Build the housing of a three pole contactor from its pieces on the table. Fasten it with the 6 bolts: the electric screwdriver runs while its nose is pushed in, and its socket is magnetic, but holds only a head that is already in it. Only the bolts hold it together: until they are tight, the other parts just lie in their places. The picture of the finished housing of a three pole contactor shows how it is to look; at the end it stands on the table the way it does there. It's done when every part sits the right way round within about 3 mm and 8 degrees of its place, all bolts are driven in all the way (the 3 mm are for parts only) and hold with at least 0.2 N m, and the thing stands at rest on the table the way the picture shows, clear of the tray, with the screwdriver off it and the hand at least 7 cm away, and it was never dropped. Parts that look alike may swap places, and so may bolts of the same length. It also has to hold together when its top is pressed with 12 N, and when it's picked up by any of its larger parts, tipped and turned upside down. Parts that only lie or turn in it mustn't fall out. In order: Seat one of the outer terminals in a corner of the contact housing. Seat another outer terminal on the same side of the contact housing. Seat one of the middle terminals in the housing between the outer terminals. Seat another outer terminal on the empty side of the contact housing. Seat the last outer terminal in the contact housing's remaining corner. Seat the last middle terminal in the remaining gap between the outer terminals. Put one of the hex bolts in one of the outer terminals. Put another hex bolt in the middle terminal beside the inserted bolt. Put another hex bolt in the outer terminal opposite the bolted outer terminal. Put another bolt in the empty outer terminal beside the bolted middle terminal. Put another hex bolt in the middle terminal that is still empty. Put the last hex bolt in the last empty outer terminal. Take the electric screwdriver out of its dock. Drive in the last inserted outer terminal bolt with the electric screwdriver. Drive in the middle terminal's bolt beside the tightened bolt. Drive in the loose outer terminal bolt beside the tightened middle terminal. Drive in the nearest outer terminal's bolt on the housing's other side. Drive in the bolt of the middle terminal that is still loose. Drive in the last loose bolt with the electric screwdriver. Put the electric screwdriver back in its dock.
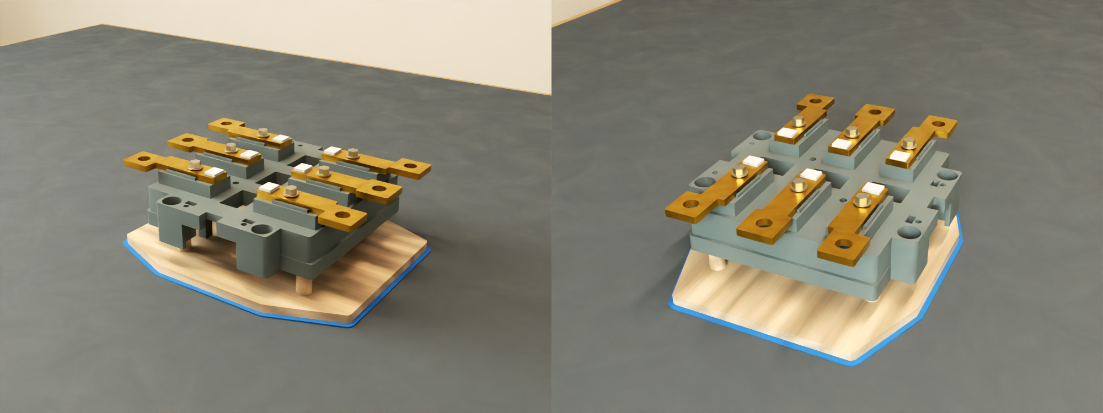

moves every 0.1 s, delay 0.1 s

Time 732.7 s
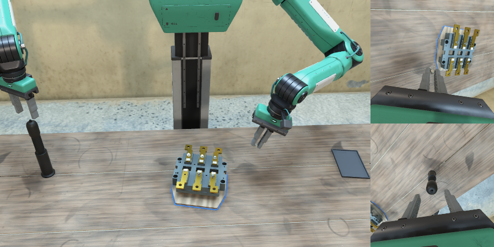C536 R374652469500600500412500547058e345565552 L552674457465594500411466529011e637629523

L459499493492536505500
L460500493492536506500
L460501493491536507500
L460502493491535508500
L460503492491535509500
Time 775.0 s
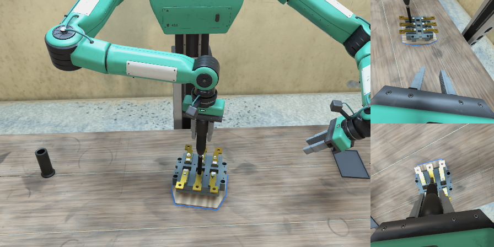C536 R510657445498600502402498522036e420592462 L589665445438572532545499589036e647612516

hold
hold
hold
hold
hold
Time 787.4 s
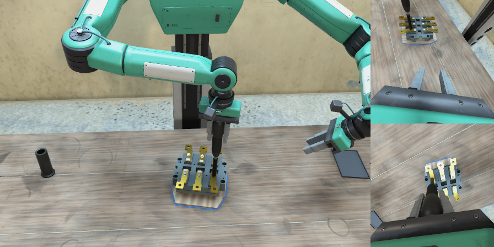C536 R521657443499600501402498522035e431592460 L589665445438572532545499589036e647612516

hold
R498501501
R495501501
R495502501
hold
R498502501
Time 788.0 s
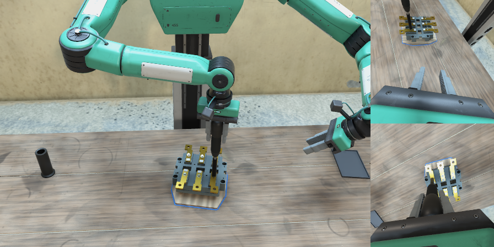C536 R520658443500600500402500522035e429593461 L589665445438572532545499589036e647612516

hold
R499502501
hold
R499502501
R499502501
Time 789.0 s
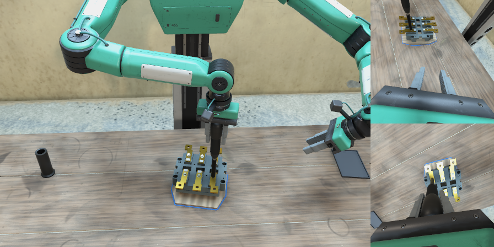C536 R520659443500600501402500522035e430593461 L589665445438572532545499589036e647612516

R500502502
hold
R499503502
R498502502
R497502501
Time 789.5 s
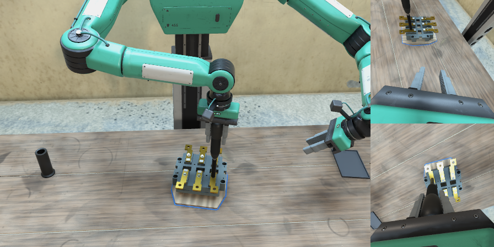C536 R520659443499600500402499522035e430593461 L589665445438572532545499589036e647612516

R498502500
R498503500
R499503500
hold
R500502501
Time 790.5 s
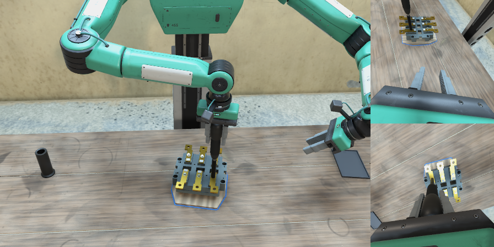C536 R520660443500600500402500522035e430594461 L589665445438572532545499589036e647612516

hold
R499503500
hold
hold
R499502501
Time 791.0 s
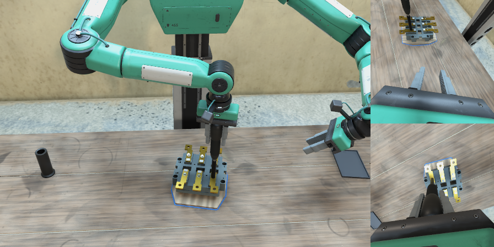C536 R520660443500600501402500522035e430594461 L589665445438572532545499589036e647612516

R499503501
hold
hold
hold
hold
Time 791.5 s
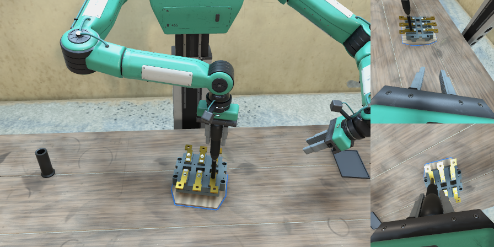C536 R520660443500600500402500522035e430594461 L589665445438572532545499589036e647612516

R499503501
hold
hold
hold
R499503500
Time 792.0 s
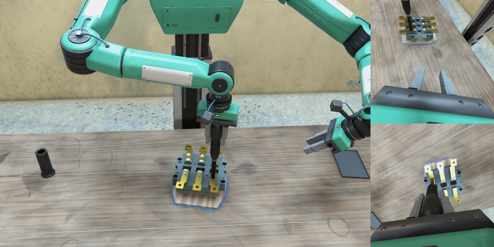C536 R520660443500600500402500521035e430594461 L589665445438572532545499589036e647612516

hold
hold
hold
Re502489496
hold
hold
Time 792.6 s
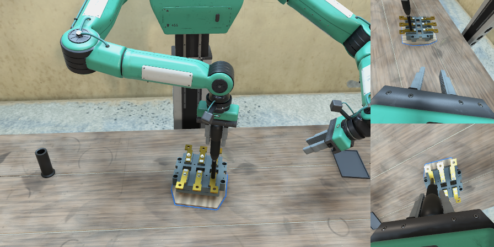C536 R520661443500600500402500522035e430592460 L589665445438572532545499589036e647612516

hold
hold
hold
hold
hold
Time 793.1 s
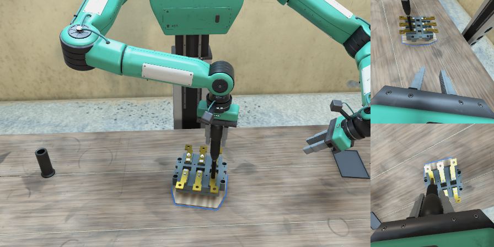C536 R520661443499600500402499522035e430591460 L589665445438572532545499589036e647613516

hold
hold
hold
hold
hold
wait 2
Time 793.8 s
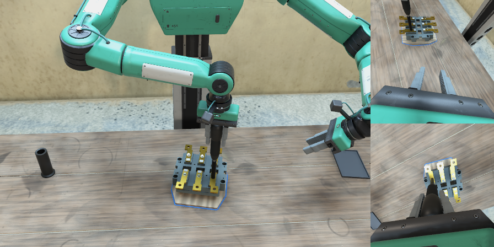C536 R520661443499600500402499522035e430591460 L589665445438572532545499589036e647613516

hold
hold
hold
hold
hold
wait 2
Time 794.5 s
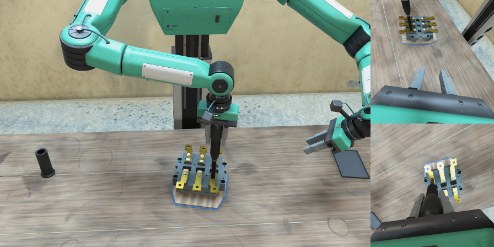C536 R520661443499600500402499522035e430591460 L589665445438572532545499589036e647613516

hold
hold
hold
hold
hold
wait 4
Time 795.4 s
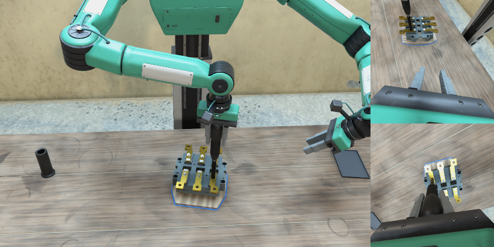C536 R520661443499600500402499522035e430591460 L589665445438572532545499589036e647613516

R499499501
R498494501
R498488505
R497483512499500498500
R497481523499500496500
R497486529499500495500
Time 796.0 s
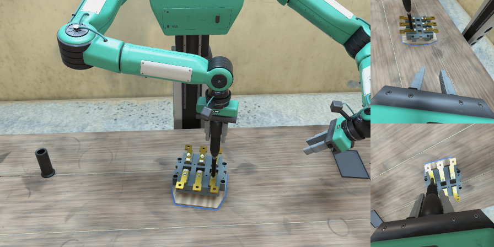C536 R520657445501600500402501522035e428589460 L589666444438572533545499589036e647613516

R497492532500500495500
R497497533500500496500
R496501533500500496500
R496504530499500496500
R496504521
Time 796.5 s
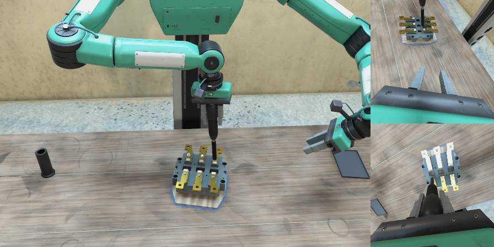C536 R519654461509600498403509522035e421590461 L589665444438572532545499589036e647613516

R498503511500500498500
hold
hold
hold
hold
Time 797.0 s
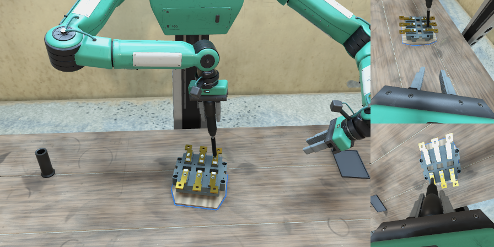C536 R519656466512599498403512522035e419592462 L589665444438572532545499589036e647613516

hold
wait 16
R498501501
R498505501
R498505502
R499503502
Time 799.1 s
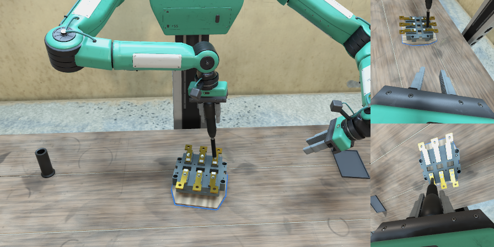C536 R518657466512599498403512522035e419593463 L589665444438572532545499589036e647613516

hold
hold
R500500500
R501500500
R502500500
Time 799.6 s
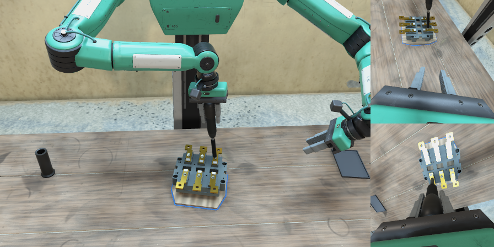C536 R519658466512599498403513522035e419594463 L589666445438572532545499589036e647613516

R502500500
R502500501
R502500501
R503499500499500501500
R504499500500500501500
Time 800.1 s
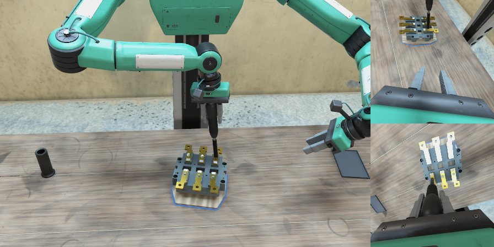C536 R520658466511599498403512522035e421594462 L589665444438572532545499589036e647613516

R506499500500500503500
R508499499500500505500
R509500499500500505500
R509500499500500505500
R506500500500500503500
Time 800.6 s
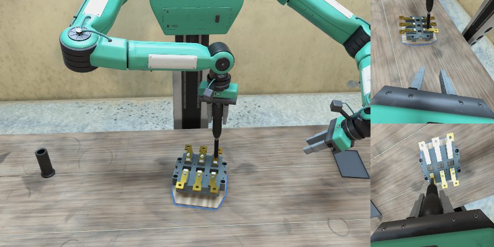C536 R524657465501600500402501522035e430592460 L589666445438572532545499589036e647613516

hold
hold
hold
hold
hold
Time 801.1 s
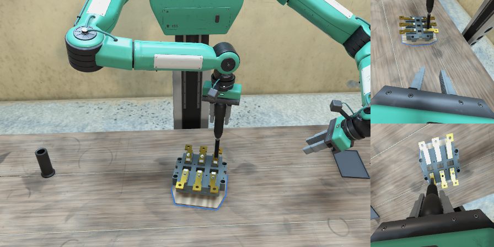C536 R525657465499600500402499522035e433591459 L589665444438572532545499589036e647613516

hold
hold
hold
hold
hold
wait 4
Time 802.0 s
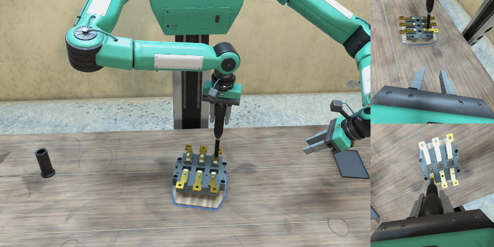C536 R525657465499600500402499522035e433591459 L589665444438572532545499589036e647613516

hold
R499500501
R496501501
R495502502
hold
R498502501
R498502501
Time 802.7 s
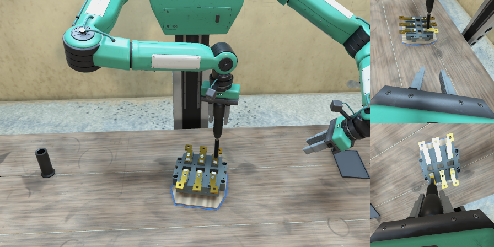C536 R524658465500600500402501522035e432592460 L589665445438572532545499589036e647613516

R498503501
hold
hold
hold
R499502502
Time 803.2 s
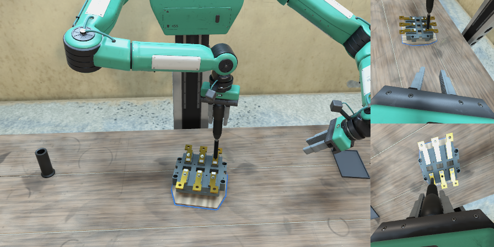C536 R524658465500600500402500522035e432592460 L589665444438572532545499589036e647613516

hold
R499502502
R498502502
R498503501
R498502500
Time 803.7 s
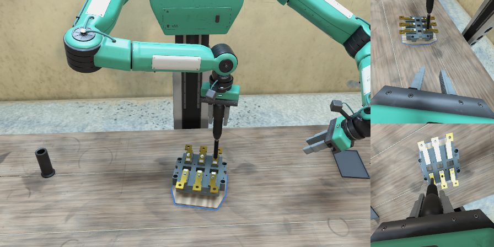C536 R524659466500600499402500522035e432592460 L589665445438572532545499589036e647613516

R498502500
R499503499
hold
R500502501
hold
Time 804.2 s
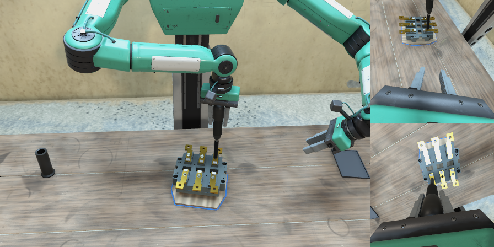C536 R524659465500600501402500522035e432592460 L589665445438572532545499589036e647613516

R500503502
R499503502
hold
R498502501
hold
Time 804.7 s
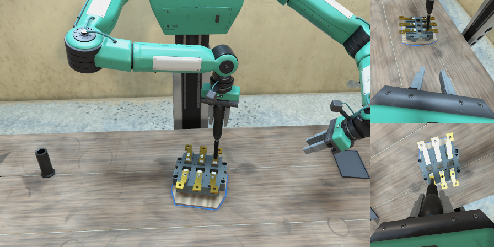C536 R524659465499600500402499522035e432592460 L589665445438572532545499589036e647613516

R498503501
hold
hold
hold
R499503501
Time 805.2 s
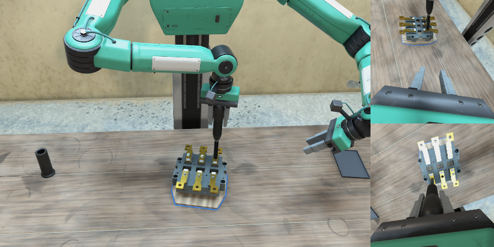C536 R524659465500600500402500522035e432593460 L589665445438572532545499589036e647613516

hold
hold
hold
R499503501
hold
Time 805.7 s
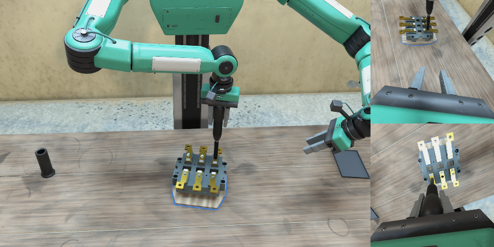C536 R524660465500600500402500522035e432593460 L589665445438572532545499589036e647613516

hold
hold
R499503501
hold
hold
